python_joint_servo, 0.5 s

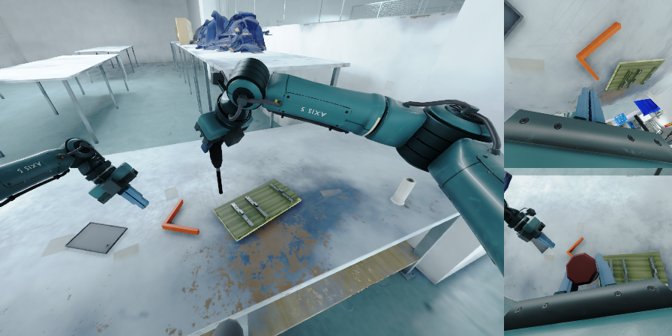R joints 98 20 -81 92 -106 69 37, 549 47 1088, 50 40 -76, 63 -78 0, 30. L joints 84 45 -93 57 -55 81 30, 558 276 897, -9 -56 -82, 43 -77 47, 2. Torso joints 368. Base. Camera 117 -9 1314, 82 -8 -57, -10 -99 0
right.servo_j([1.703, 0.343, -1.411, 1.612, -1.844, 1.197, 0.650])
right.gripper.move(0.030)
left.servo_j([1.459, 0.785, -1.631, 0.994, -0.957, 1.413, 0.528])
left.gripper.move(0.002)
torso.move(0.368)
base.move(0.000, 0.000, 0.000)

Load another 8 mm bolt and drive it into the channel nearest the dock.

right.servo_j([1.726, 0.343, -1.432, 1.605, -1.820, 1.184, 0.649])
right.gripper.move(0.001)
left.servo_j([1.344, 0.718, -1.579, 1.007, -0.528, 1.341, 0.924])
left.gripper.move(0.000)
torso.move(0.366)
